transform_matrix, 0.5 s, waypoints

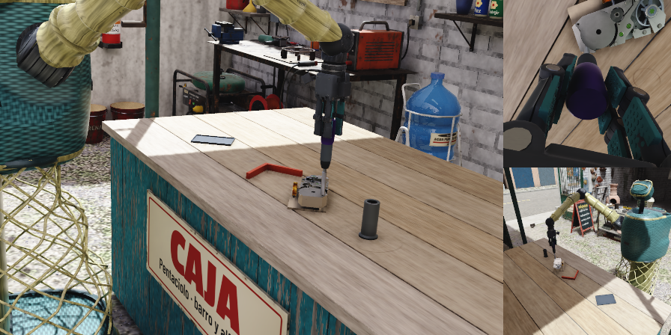R 757 -485 231, 0 0 -100, 89 46 0, 35. Base. Camera -15 -1999 643, 33 89 -30, 94 -33 6
matrix: -0.463 0.887 0.005 0.757 0.887 0.463 -0.004 -0.485 -0.005 0.003 -1.000 0.231; gripper: 0.035
base: 0.000 0.000 0.000

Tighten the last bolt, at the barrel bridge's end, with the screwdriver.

matrix: -0.458 0.889 -0.003 0.757 0.889 0.458 0.004 -0.485 0.005 -0.001 -1.000 0.227; gripper: 0.025
